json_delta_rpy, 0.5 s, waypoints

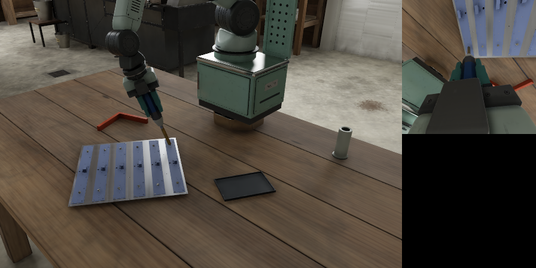R 361 -52 145, -28 16 -95, 76 -56 -32, 31. Camera 975 748 609, -63 -61 -48, -70 72 0

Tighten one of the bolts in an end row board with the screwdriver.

{"arm": {"position": {"x": -11.2, "y": 5.9, "z": 4.0}, "rotation": {"roll": -2.5, "pitch": -5.2, "yaw": 0.1}, "grip": 0.00}}
